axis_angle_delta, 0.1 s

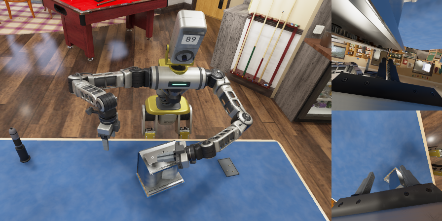R 404 -352 1023, 1 0 -100, -95 30 0, 72. L 480 -138 980, -12 -93 -35, 99 -13 0, 6. Base. Camera 1084 -290 1759, -75 18 -63, 15 98 11

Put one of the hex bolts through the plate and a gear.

right gripper: 7.1
left position: -0.3 -2.4 -0.2; rotation: -0.23 -0.47 0.86 0.1; gripper: 0.0
base: 0.0 0.0 0.0
